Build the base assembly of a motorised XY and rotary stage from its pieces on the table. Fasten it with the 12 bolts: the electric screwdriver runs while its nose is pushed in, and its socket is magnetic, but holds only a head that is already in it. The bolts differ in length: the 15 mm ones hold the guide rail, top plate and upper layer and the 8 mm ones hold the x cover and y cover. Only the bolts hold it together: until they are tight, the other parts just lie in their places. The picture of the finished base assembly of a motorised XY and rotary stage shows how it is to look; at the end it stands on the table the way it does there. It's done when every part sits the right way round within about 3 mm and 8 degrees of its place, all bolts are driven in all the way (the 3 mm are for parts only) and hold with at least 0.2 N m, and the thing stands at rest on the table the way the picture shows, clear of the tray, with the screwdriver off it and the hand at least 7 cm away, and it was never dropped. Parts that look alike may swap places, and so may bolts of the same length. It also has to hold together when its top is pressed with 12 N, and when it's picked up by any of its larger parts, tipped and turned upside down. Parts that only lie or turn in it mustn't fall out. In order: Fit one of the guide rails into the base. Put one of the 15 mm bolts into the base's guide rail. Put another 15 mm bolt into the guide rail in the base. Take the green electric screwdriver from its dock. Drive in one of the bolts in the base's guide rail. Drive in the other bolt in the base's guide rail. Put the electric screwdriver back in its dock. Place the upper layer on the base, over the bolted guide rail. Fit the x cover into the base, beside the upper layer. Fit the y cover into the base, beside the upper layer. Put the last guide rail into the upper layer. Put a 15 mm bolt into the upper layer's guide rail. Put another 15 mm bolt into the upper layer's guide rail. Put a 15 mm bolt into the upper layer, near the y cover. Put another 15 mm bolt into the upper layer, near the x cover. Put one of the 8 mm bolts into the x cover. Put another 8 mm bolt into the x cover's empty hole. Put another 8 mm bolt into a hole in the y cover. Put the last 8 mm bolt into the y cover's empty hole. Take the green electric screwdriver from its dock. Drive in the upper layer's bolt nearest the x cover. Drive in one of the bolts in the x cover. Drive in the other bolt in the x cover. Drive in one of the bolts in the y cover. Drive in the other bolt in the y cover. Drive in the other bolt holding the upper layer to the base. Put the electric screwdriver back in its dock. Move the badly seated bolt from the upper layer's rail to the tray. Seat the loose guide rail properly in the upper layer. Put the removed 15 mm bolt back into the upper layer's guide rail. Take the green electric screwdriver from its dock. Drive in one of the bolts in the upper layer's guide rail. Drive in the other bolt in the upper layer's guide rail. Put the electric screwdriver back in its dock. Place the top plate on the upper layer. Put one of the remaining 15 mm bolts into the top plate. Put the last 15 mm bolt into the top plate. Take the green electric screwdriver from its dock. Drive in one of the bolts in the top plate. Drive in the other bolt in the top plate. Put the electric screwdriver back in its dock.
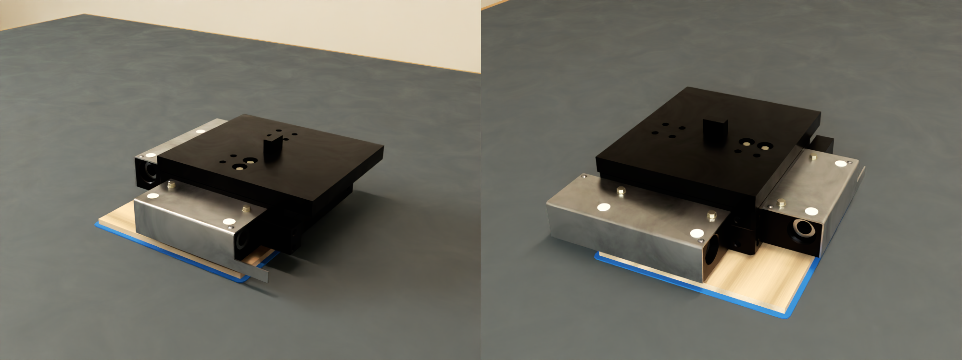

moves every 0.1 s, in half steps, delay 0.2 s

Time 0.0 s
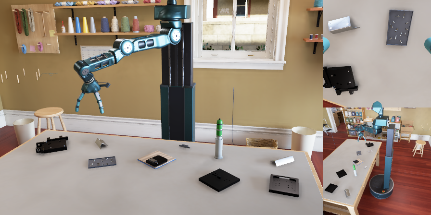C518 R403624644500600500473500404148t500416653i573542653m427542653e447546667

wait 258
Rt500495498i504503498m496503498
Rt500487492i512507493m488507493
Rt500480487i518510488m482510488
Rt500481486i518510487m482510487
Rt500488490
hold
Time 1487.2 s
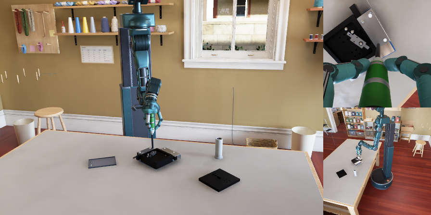C518 R483653639501600498534502594024t500479651i518510651m482510651e472630710

R500480500
R499474502
R499472502
R500476500
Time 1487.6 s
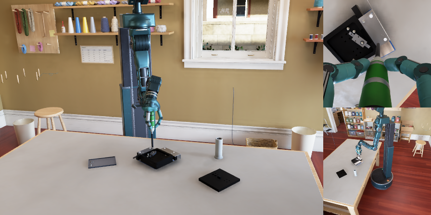C518 R483650638501600498534502594024t500479651i518510651m482510651e472630709

R501482498
R500492500
hold
hold
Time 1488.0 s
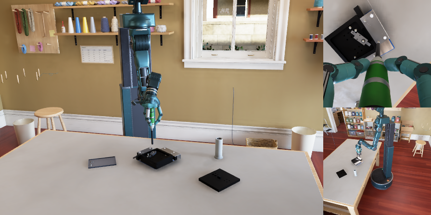C518 R483646638501600497534502594024t500479651i518510651m482510651e473629706

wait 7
R500498500
hold
hold
hold
hold
hold
hold
R500508500
R501518503
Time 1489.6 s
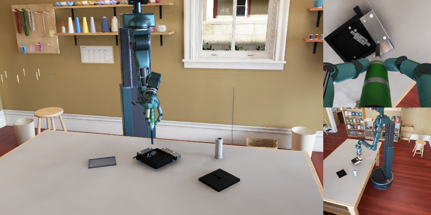C518 R483646639501600498534502594024t500479651i518510651m482510651e473629706

R501524503
R502522501499500497500
R500516500
hold
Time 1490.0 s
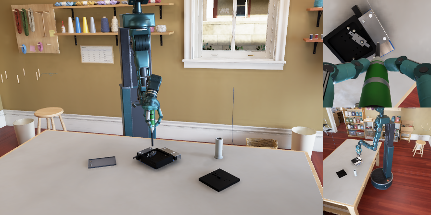C518 R483649639501600498534502594024t500479651i518510651m482510651e473630708

hold
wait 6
Ri472483481m527483481
Ri472483481m527483481
R497498501i472483481m527483481
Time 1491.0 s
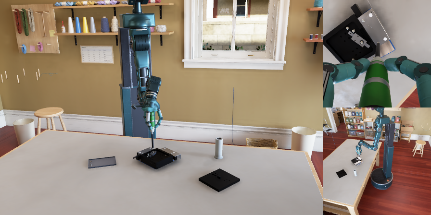C518 R483651639502600497534502594024t500479651i518510651m482510651e472630709

Ri472483481m527483481
Ri472483481m527483481
Ri472483481m527483481
Ri472483481m527483481
Ri472483481m527483481
Ri472483481m527483481
R500502500i472483481m527483481
R500508500i472483481m527483481
R500512500i472483481m527483481
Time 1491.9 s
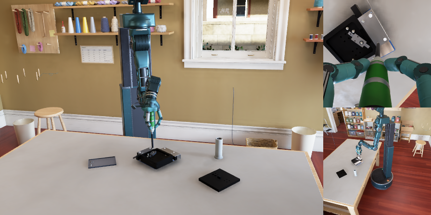C518 R483651639502600497534502594024t500479651i518510651m482510651e472630710

R499510502i472483481m527483481
R499510502i472483481m527483481
R499510502i472483481m527483481
R500512500i472483481m527483481
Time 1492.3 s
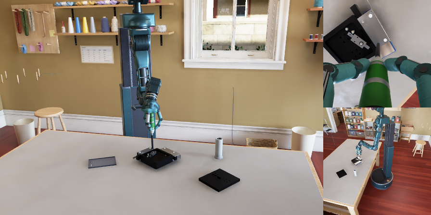C518 R483653639502600497534502594024t500479651i518510651m482510651e472630711

R500512500i472483481m527483481
R500512500i472483481m527483481
R501514503i472483481m527483481
R501514503i472483481m527483481
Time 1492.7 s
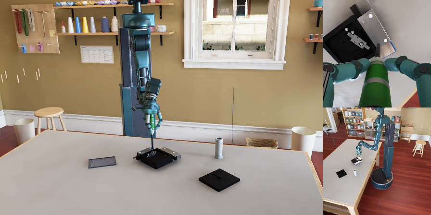C518 R483654639502600497534503594024t500479651i518510651m482510651e472630711

R499514502i472483481m527483481
R500516500i472483481m527483481
Ri472483481m527483481
R499516502i472483481m527483481
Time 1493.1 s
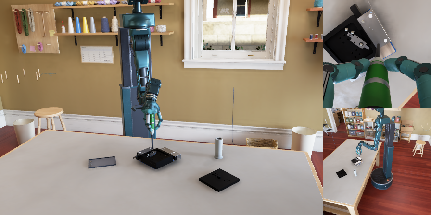C518 R483654639502600496534503594024t500479651i518510651m482510650e471630711

R499518502i472483481m527483481
Ri472483481m527483481
Ri472483481m527483481
hold
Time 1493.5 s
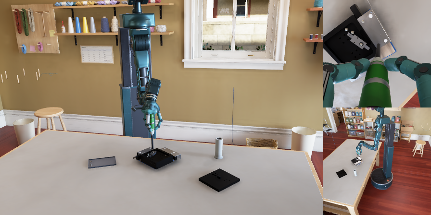C518 R483654639502600496534503594024t500479651i518510651m482510650e471630711

hold
hold
hold
hold
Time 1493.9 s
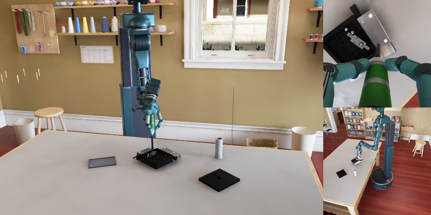C518 R483654639502600496534503594024t500479651i518510651m482510650e471630711

R500518500
hold
hold
R501516503
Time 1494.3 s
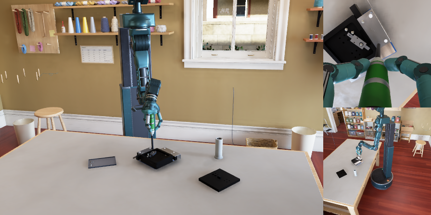C518 R483655639502600496534503594024t500479651i518510651m482510650e471630711

hold
hold
hold
hold
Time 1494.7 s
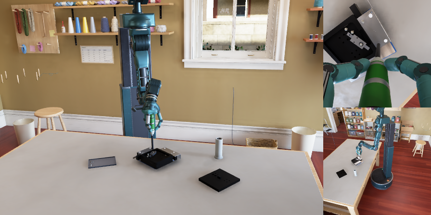C518 R483655639501600496534503594024t500479651i518510651m483510650e471630712

R500518500502500501500
hold
hold
hold
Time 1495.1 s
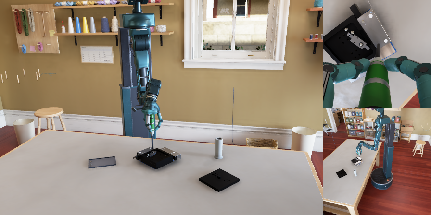C518 R483655639501600496534503594024t500479651i518510651m482510650e471630712

hold
hold
hold
hold
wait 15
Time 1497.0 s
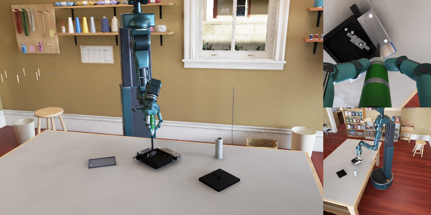C518 R483655639501600496534503594024t500479651i518510651m482510650e471630711

hold
hold
hold
hold
hold
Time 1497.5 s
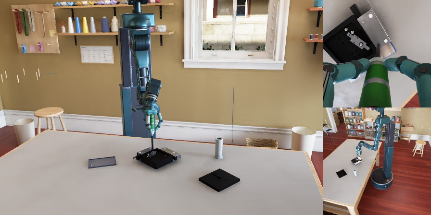C518 R483655639501600496534503594024t500479651i518510651m482510650e471630711

hold
hold
hold
hold
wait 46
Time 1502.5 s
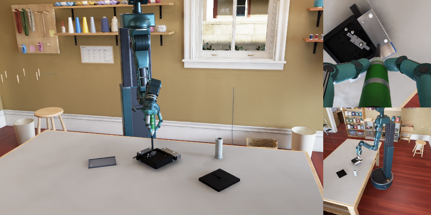C518 R483655639501600496534503594024t500479651i518510651m482510650e471630711

hold
hold
hold
hold
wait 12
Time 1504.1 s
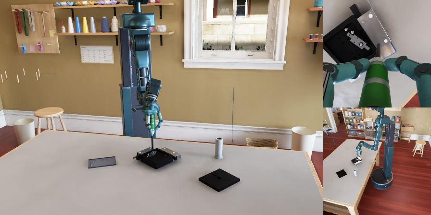C518 R483655639501600496534503594024t500479651i518510651m482510650e471630711

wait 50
R499516502
R499498502
R500480500500500500500
R496468494
R487458487
R472462472
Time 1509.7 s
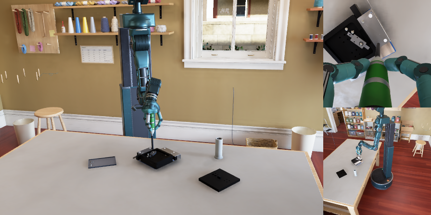C518 R483653639501600497534502594024t500479651i518510651m482510651e472630711

R456468456502500501500
R448474449
R451480452
R465496467
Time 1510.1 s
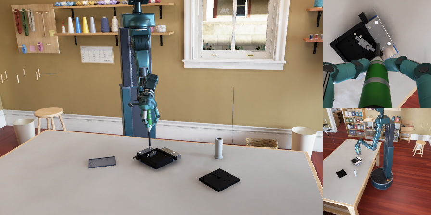C518 R478646633501600497534502594024t500479651i518510651m482510651e472628703

R481510481
R493510496
R498504499
hold
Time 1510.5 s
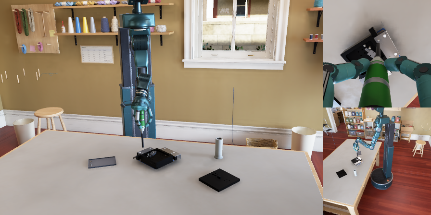C518 R470645626501600498534502594024t500479651i518510651m482510651e470626697

hold
hold
hold
hold
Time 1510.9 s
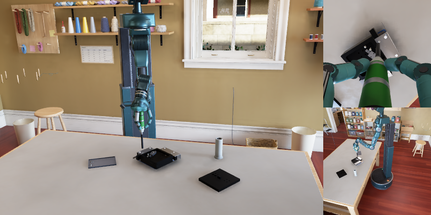C518 R470646626501600497534502594024t500479651i518510651m482510651e470626697

hold
hold
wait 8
R499506502
R501516504
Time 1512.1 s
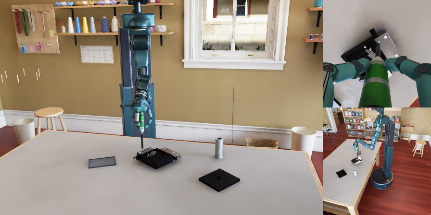C518 R470646626501600497534502594024t500479651i518510651m482510651e470626697

R501524504
R501522503
R499516502
hold
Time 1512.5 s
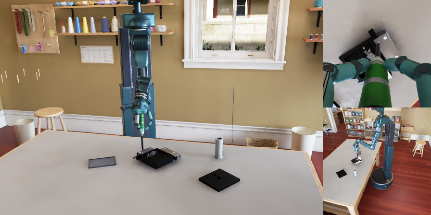C518 R470649626501600497534502594024t500479651i518510651m482510651e470627699

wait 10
Rm528483481
Rm528483481
Rm528483481
hold
hold
hold
R500504500
R500508500
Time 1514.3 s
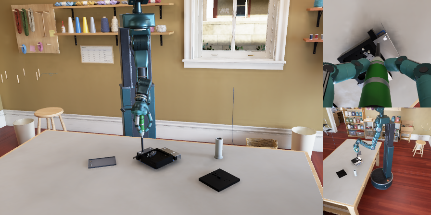C518 R470651626501600497534502594024t500479651i518510651m482510651e469628701

R500510500
R500506500
R501506503m528483481
R501510503m528483481
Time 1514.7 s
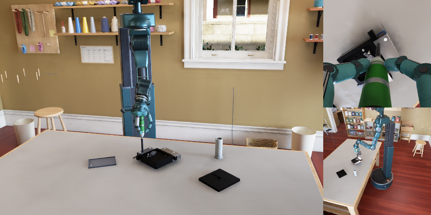C518 R470652626501600497534502594024t500479651i518510651m482510651e469628701

R500510500m528483481
R500510500m528483481
R500510500m528483481
Rm528483481
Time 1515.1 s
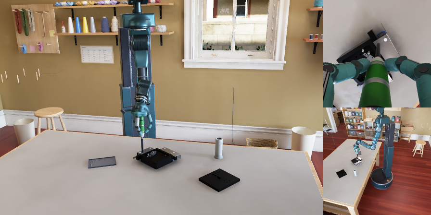C518 R470653626501600497534503594024t500479651i518510651m482510651e469628702

R500510500m528483481
R498510499m528483481
Rm528483481
R500510500
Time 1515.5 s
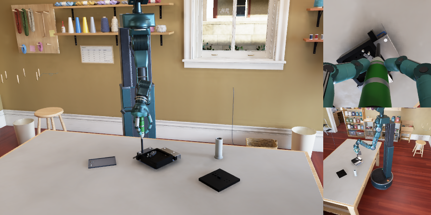C518 R470654626501600497534503594024t500479651i518510651m482510651e469628702

R500512500
hold
hold
R500512500
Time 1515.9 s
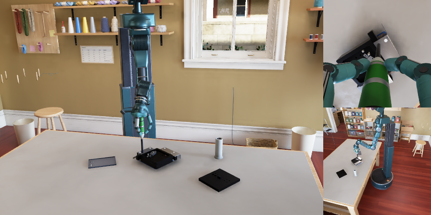C518 R470654626501600497534502594024t500479651i518510651m482510651e469628702

hold
R499512502
hold
hold
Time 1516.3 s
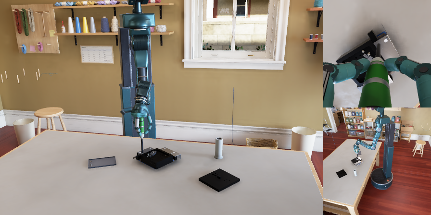C518 R469654626501600497534502594024t500479651i518510651m482510651e469628702

R502514501
hold
hold
hold
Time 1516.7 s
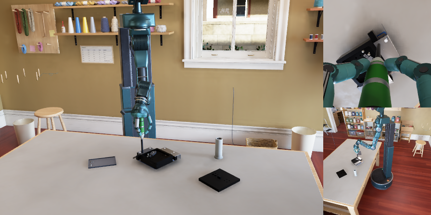C518 R470654626501600497534503594024t500479651i518510651m482510651e469628702

hold
R499514502
hold
hold
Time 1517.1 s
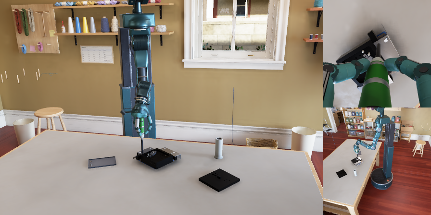C518 R470654626501600497534503594024t500479651i518510651m482510651e469628702

R500514500m528483480
hold
R500514500
hold
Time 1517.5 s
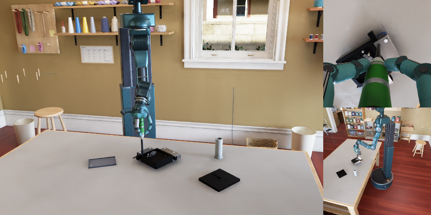C518 R470655626501600497534503594024t500479651i518510651m482510651e469628702

Rm527483481
Rm528483481
Rm528483481
R499516502m528483481
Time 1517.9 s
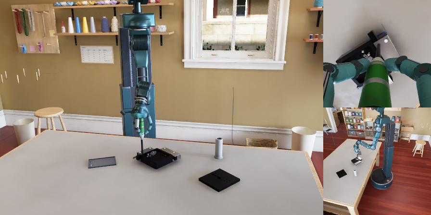C518 R470655626501600497534503594024t500480651i518510651m482510650e469628702

Rm528483481
Rm528483481
R500514500m528483481
Rm528483481
Rm528483481
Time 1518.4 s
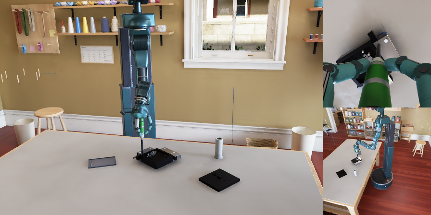C518 R469655626501600497534503594024t500480651i518510651m482510650e469628702

Rm528483481
Rm528483481
Rm528483481
Rm528483481
Rm528483481
Rm528483481
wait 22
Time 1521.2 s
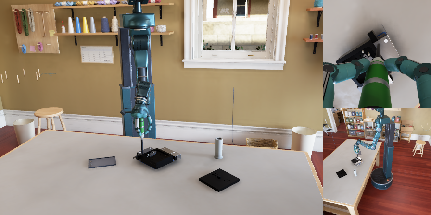C518 R469655626501600497534503594024t500480651i518510651m482510650e469628702

hold
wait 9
R500508500
R500488500
R502468494
